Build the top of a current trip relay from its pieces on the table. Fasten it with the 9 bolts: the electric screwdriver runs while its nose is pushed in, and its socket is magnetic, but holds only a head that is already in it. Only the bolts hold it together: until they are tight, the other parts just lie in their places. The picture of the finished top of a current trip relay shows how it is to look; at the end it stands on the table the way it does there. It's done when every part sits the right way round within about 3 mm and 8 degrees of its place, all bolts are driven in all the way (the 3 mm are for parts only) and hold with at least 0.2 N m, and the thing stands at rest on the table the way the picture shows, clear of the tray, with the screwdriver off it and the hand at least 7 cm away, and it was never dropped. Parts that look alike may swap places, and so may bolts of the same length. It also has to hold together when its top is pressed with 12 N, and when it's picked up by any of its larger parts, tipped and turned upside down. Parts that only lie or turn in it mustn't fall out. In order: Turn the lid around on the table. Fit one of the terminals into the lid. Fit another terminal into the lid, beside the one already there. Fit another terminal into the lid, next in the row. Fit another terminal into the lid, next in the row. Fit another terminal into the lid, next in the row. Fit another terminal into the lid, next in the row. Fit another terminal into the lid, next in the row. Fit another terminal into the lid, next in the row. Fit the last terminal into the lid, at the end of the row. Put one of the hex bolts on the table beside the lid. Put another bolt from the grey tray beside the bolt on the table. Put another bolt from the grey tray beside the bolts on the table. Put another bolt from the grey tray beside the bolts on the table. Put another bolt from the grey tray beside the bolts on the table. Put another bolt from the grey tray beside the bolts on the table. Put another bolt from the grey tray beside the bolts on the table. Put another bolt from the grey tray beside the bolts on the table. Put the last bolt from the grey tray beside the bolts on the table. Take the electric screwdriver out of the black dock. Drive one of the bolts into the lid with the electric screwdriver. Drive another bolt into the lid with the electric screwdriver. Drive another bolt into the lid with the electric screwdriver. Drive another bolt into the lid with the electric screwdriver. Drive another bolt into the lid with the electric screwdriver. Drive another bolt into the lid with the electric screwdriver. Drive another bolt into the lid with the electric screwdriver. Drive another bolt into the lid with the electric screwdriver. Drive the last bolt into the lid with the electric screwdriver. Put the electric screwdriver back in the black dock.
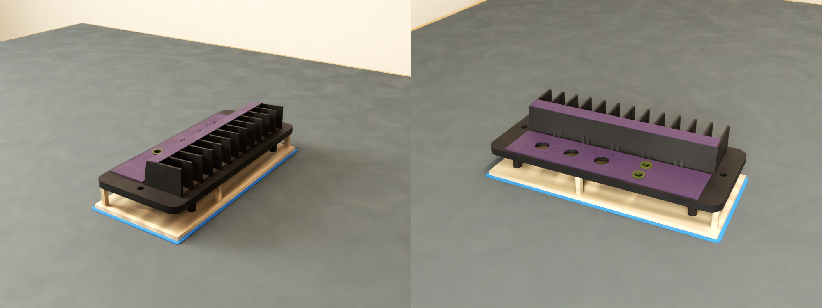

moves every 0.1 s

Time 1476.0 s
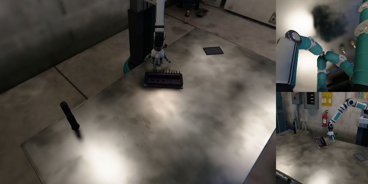C549 R532734521501600504491504401011t500487630i598468641m509511631r491511631l405469642e534596587

R466503485500498501500
R476508489
R486510492
R495509495499500500500
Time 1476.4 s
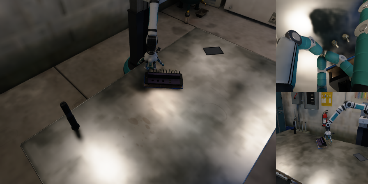C549 R521737515500600504492504400011t500487630i598468641m509511631r491511631l405469642e528603585

R499507498
hold
hold
R501498500
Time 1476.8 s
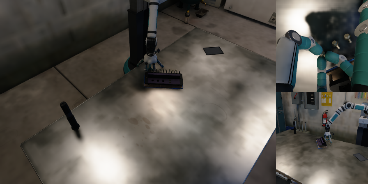C549 R521739514500600504492504400011t500487630i599468641m509511631r491511631l405469642e528605585

hold
Rl501500500
R501500502t500500501m499500500
R502501503500499500500i505499497l499500499
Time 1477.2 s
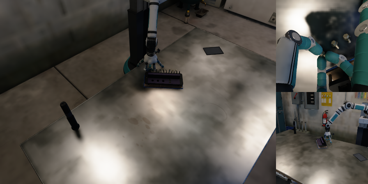C549 R521739514500600504492504400011t500487630i599468641m509511631r491511631l406469642e528605585

R502502503i505498496l497499498
R502502502i506498496r501500500l496499498
R501501502i504499497l496498498
R500501502i501500499l496499498
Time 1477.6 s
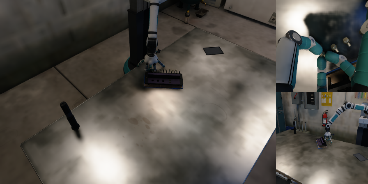C549 R522741515500600504493504400011t500487631i604466637m509511631r491511631l402468640e529606584

R500501502i501500499m499500500l497499498
R500501502i501500499
Rt500499501i503499498m500501501r500501501l496499497
Rt500496501i504499497m501502501r499502501l496498497
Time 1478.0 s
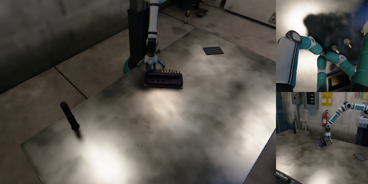C549 R522741515500600504493504400011t500487631i605466636m509511632r491511632l399467638e529606584

Rt500495501i507498494m502503501r498504501l492497494
Ri505498495m502503501l491497492
Ri504499496l492498493
Ri504499496
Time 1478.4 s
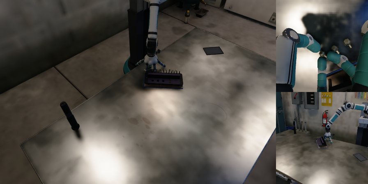C549 R522741515500600504493504400019t500482632i609465632m510514633r490515633l390464631e529606584

Rl497499498
hold
hold
hold
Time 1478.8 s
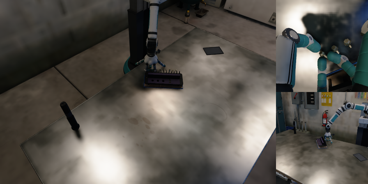C549 R522741515500600504493504400020t500482632i610465632m511515633r489515633l386463628e529606584

Ri504498496
hold
hold
R500497501
R500494502
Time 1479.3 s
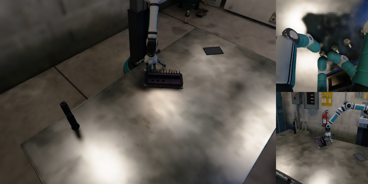C549 R522741515500600504493504400020t500482632i612464630m511515633r489515633l387463629e529606584

R500489502
R501481502
R503474503t500501501i501500499m499499500r501499500
R507465505499494500500t500501500m499499499r501499499
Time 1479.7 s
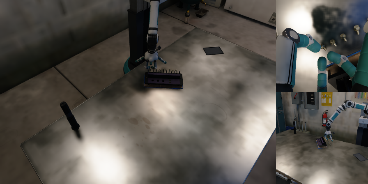C549 R523734516500600504493504400020t500482632i612464630m511514633r489515633l387463629e529600586

R511458506499487500500t500504497i499500501m497496497r502496497l502501502
R514452506499485500500t500507495i497501503m495493495r504494496l505502505
R515450507499485500500t500507495i494502505r504494496l507502506
R515449507499486500500i492503506l507502506
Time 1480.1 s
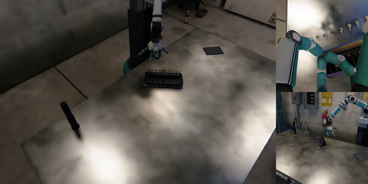C549 R528715518499600501513501401007t500488628i609465633m507509629r493510629l391465633e532584593

R514450507500487500500t500495504i504499496m503504503r498503503l496499496
R514455506500488499500t500494505
R514460505500489499500
R510470505500492500500l497499497
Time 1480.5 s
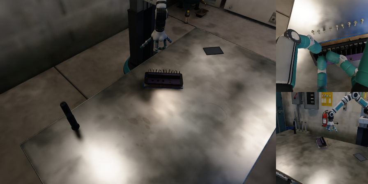C549 R535694520500600500533500405015t500484632i612464630m509512632r491512632l388464629e535571601

R505479504500495500500m500501501
R502489503500497500500
hold
hold
hold
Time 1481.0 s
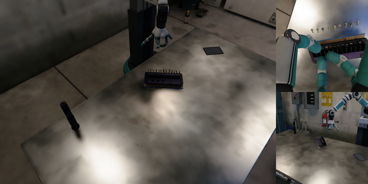C549 R535691521500600500536500407016t500484632i612464629m509513633r491513632l387464629e536568603

hold
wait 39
R500495501
R500487501e500488500
R500478501e500479499
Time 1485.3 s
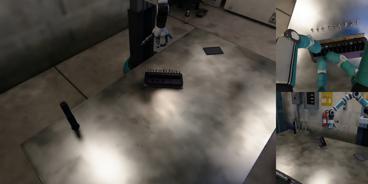C549 R535689521500600500536500407016t500484632i612464629m509513633r491513632l387464629e536566604

R500473501e500472498
R500472502e500470498
R500471502e500469498
R500473501e500471497
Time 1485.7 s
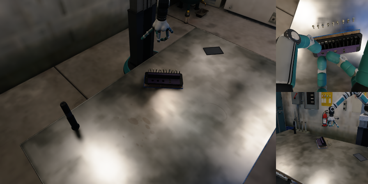C549 R535677521500600500536500407016t500484632i612464629m509513633r491513632l387464629e536555604

R500479501e500476496
R500488501e500484496
hold
hold
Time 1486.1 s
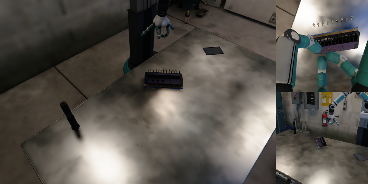C549 R535671521500600500536500407016t500484632i612464629m509513633r491513632l387464629e536548603

hold
hold
hold
hold
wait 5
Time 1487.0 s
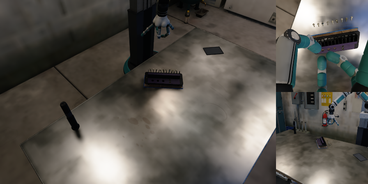C549 R535671521500600500536500407016t500484632i612464629m509513633r491513632l387464629e536549603

B500499500
B500495500
B500489500
B500483500
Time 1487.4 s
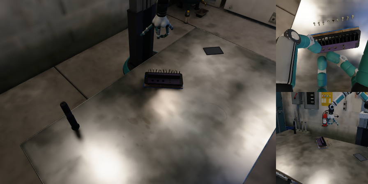C549 R534671519499600500536500407016t500484632i612464629m509513633r491513632l387464629e535549602

B500477500
B500471499
B500465499
B500460500
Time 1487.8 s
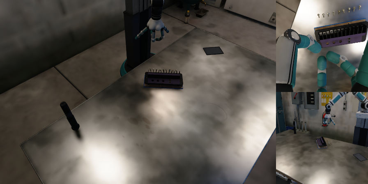C549 R524671510499600500536500407016t500484632i612464629m509513633r491513632l387464629e526549593

B500455500
B499450499
B499446499
B500442500
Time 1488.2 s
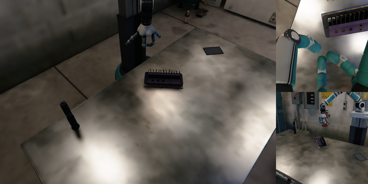C549 R509671494500600500536500407016t500484632i612464629m509513633r491513632l387464629e512549578

B500439500
B500437499
B500435499
B500432499
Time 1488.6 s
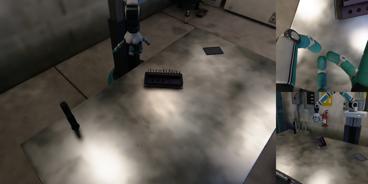C549 R492671477500600500536500407016t500484632i612464629m509513633r491513632l387464629e493549559

B499431499
B499431499
B499431499
B500431499
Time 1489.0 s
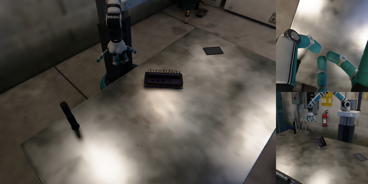C549 R469671453500600500535500406016t500484632i612464629m509513633r491513632l387464629e473549538

B500432499
B500434499
B500437500
B500439500
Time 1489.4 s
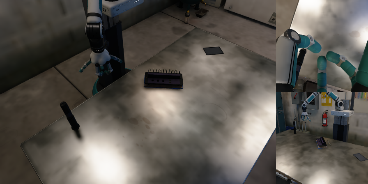C549 R451671435500600500535500406016t500484632i612464629m509513633r491513632l387464629e453549517

B499442499
B499446499
B500450499
B500455500
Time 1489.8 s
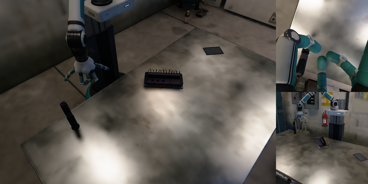C549 R433671416500600500535500406016t500484632i612464629m509513633r491513632l387464629e436548501

B500460500
B500465500
B500470499
B500476499
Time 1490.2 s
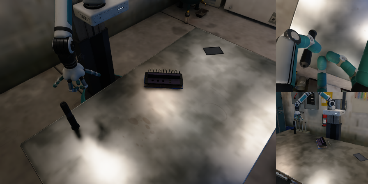C549 R423671406500600500535500406016t500484632i612464629m509513633r491513632l387464629e426548490

B500483500
B500489500
hold
hold
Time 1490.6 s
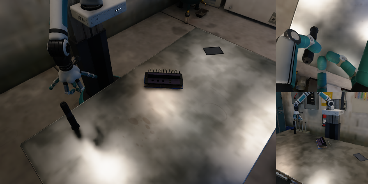C549 R420671403500600500535500406016t500484632i612464629m509513633r491513632l387464629e422548486

hold
hold
hold
hold
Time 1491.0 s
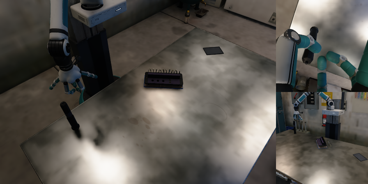C549 R420671403500600500535500406016t500484632i612464629m509513633r491513632l387464629e422549486

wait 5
Rt500498502m501501502r499502502l501500501
Rt500486510i495502505m508511510r492512510l506502505
Rt500462518i485505512m524532518r476533518l515505512
Rt500443514i477507515m533546514r467546514l523507515
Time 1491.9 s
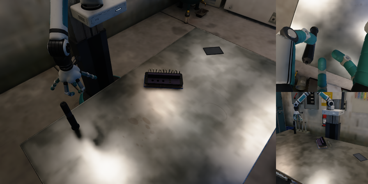C549 R420671403500600500535500406042t500470642i609465633m517523642r483523642l392465633e422549486

Rt500444505i477507513m533546505r467545505l522507513
Rt500461497m525534497r475534497
Rt500479496
hold
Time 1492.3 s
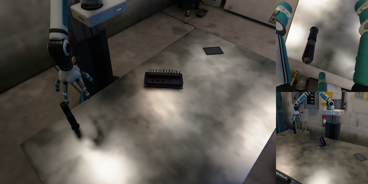C549 R420671403500600500535500406158t500412647i586472646m552571647r448571647l413472646e422549486

hold
hold
Rt500505500i495502501m498498500r502497500l505501501
R499498500t500505502i493502503m497496502r503495502l506502503
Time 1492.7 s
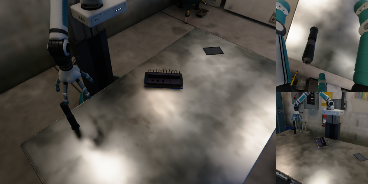C549 R420671403500600500535500406158t500410646i585472646m552572647r448572647l415472646e422549486

R498498497t500514504i480506506m488484505r512484506l520506506
R496498495t500527505i462512505m477468505r523468505l538513505
R495498495t500527503i462513502m476467503r524468503l539513503
R495497494t500531499i455515494m472462495r528462495l545515495
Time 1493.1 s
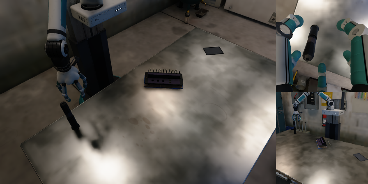C549 R419671401500600500535500406093t500439652i548484652m530541652r470541652l452485652e421550485

R494497494t500516497i478507495m486481495r514481495l522507495
R494497493t500486495i526492496m515521495r485521495l475492495
R493497494t500491497i524492499m515520498r485520498l476492498
R493496494t500490497i524492498m515520498r485520498l476492498
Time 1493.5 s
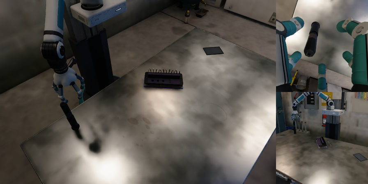C549 R416670397500600500535500406101t500438647i555482648m534546648r466546648l446482648e420552483

R494496494t500508499i500500498m500500498r500500498l500500498
R495496493500499500500t500503500i499500499m500500499r500499499l501500499
R494497493t500505500i492503499m495493499r505493499l509503499
R494497492t500499500i501500500m500501500r500501500l500500499
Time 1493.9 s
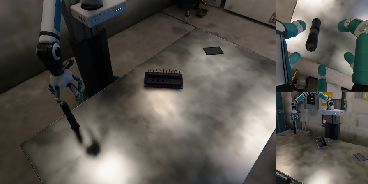C549 R414669394500600501536501407095t500443647i552483646m533545647r467544646l448483647e419554482

R494497493t500503500i498501500m498498500r502498500l502501500
R494496493t500503500i496501500m498497500r502497500l503501500
R494496493t500513498i483505497m490486497r510485497l517505497
R493497493t500524494i467511490m480472490r520472490l533511490
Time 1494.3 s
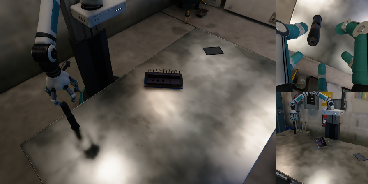C549 R411668391500600501536501407086t500448647i548484646m530541646r470541646l452485646e418557480

R493498493t500526493i466511488m479471488r521471488l534511488
R494498494t500532487i462513480m476467480r524468480l538512480
R495497494t500492504i515495507m509513507r491513507l485495507
R495496494m515521511
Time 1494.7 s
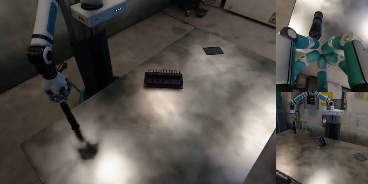C549 R409667387500600501536501407015t500478638i512496633m507510634r493510633l489496633e417559478

R496497495
R497497497
R498498500
hold
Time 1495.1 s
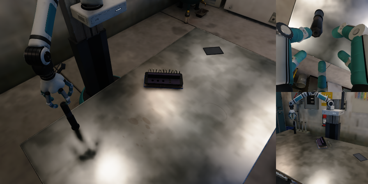C549 R407667385500600501536501407069t500457646i540487647m525535646r475534647l460487646e416561477

hold
Rl499500500
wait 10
R499502503
R497505506
R495513509
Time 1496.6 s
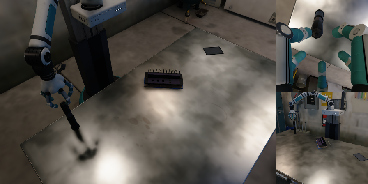C549 R407668386500600500536501407069t500457646i541487647m525535646r475535647l459487646e416561477

R493521511499499499500
R495530510
R498536508500500500500
R500539506
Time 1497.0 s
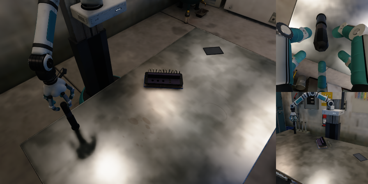C549 R405678389501600500536500407069t500457646i541487647m525535646r475535647l459487646e414564476

R500538504
R500532502
R501527500
R501521500
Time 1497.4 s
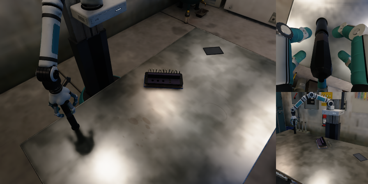C549 R405694390500600501536500407069t500457646i541487647m525535646r475535647l459487646e414573472

R500516501
R499509501
R500505501
R500502501
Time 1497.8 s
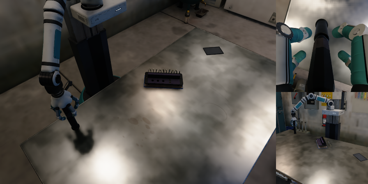C549 R405701389500600500536500407069t500457646i541487647m525535646r475535647l459487646e414576470

hold
R500499502
Rt500502500i498501500m499498500r501498500l502501500
Rt500505500i494502500m497496500r503495500l505502500
Rt500508500i491503500m495493500r505492500l509503500
